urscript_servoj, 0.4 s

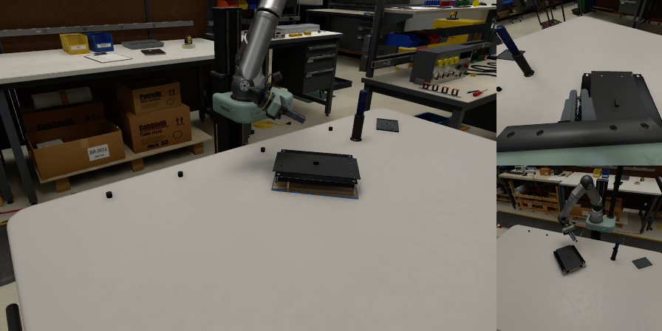R joints 9 37 -35 123 86 83 25, 488 -106 174, 54 70 -47, 79 -61 0, 6. Torso joints 497. Base. Camera 1297 -916 576, -72 52 -46, 59 81 1
servoj([0.1648, 0.6518, -0.6042, 2.1500, 1.5079, 1.4557, 0.4297])
rq_move(241)
set_torso([0.497])
set_base([0.000, 0.000, 0.0000])

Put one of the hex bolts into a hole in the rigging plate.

servoj([0.3271, 0.8646, -0.5518, 2.0808, 1.5585, 1.5635, 0.2750])
rq_move(254)
